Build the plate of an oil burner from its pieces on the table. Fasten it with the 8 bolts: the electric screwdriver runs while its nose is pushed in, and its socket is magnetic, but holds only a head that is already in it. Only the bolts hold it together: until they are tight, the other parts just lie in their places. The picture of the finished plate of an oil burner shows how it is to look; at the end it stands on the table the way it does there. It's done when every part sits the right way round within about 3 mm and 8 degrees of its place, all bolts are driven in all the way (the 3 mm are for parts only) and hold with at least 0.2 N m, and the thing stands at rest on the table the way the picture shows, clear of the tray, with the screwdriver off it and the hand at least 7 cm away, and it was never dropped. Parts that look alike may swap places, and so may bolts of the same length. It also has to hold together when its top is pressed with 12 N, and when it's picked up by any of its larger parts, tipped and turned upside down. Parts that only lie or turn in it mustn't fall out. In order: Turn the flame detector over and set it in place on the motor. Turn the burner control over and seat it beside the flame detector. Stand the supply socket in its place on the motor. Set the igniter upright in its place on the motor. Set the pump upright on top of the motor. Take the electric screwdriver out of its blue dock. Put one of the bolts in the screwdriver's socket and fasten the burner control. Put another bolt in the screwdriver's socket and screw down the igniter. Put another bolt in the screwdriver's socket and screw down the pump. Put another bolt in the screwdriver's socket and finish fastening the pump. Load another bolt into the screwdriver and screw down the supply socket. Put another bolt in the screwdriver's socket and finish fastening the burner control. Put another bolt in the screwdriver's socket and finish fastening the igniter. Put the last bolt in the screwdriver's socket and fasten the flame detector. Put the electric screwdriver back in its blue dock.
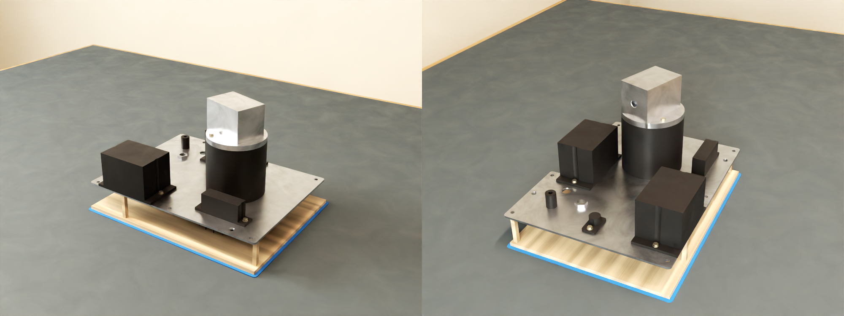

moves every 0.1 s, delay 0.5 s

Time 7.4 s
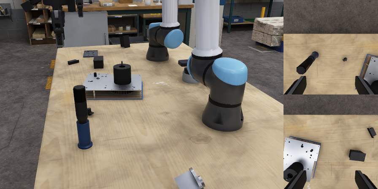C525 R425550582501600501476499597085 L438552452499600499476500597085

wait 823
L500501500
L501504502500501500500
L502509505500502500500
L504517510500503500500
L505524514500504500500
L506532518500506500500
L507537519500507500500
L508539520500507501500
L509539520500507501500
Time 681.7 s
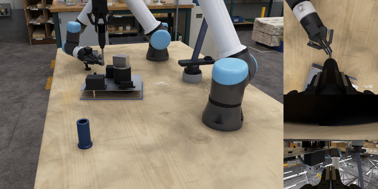C525 R445614594578514439562499578001 L448569592500600502594499535034

hold
hold
hold
hold
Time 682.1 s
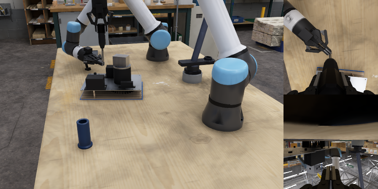C525 R445614594578514438562499578001 L448569592500600502600500509034

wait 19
R500500500500500500505
R500501500500500500503
hold
R500500500
hold
hold
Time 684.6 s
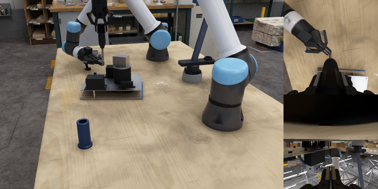C525 R445614594578514438562499578005 L448569592500600502600500507034

hold
L500498500
R499500500
R498499501 L500495500
R496498504500499501540 L500491499
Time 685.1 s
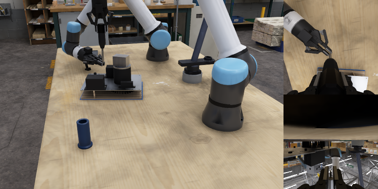C525 R445614594578514438562499578008 L448569592500600502600500507034

R494494509500498504540 L499488495
R493489513499497508540 L497486489
R495482519499494514536 L495487479
R497476526499491521500 L493491468
R500470529500489526500 L490496460
R503467529501487527500 L490499457
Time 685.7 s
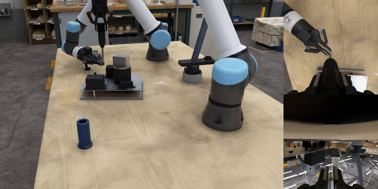C525 R444614596578515439561500579035 L448567592500600502600499507034

R502465528502486528500 L491499455499500499500
R501463528503486529500 L491497453
R501464528504487528500 L491497454
R501464528506487528500 L491498455
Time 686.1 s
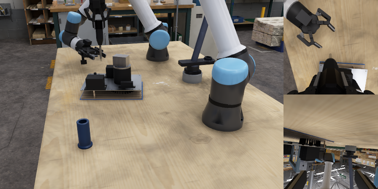C525 R442606604578530445554513583085 L446563583500600502600500507034

R502464528507487528500 L491501458
R502464528509488527500 L492504464
R503464527510489526500 L494508475
R503462527511489526500 L496510485
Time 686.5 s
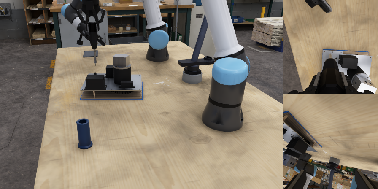C525 R443590618565565462524530592085 L441563561501600502600499507034

R503465526512490524500 L498509494
R502471524511493520500 L500506498
R502478519509495516500
R501486512506496511500 L501500500
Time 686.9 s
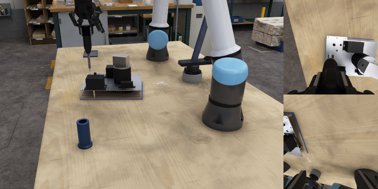C525 R444575630539590479496524597085 L438564544501600501600499507034

R500493506504498505500
hold
hold
hold
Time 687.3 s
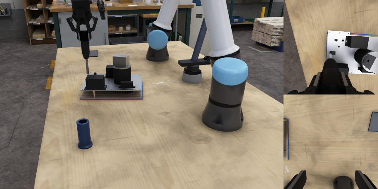C525 R445561641508600496478505597085 L437568541501600501600499507034

R500500500
hold
hold
hold
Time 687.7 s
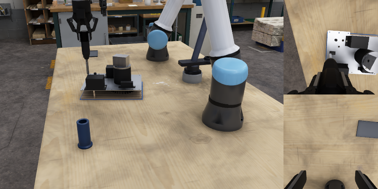C525 R445558643501600501476499597085 L437568541501600501600499507034

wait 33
L499501500
L499504500
L500507499
L500508499
L500506500
L501503500
hold
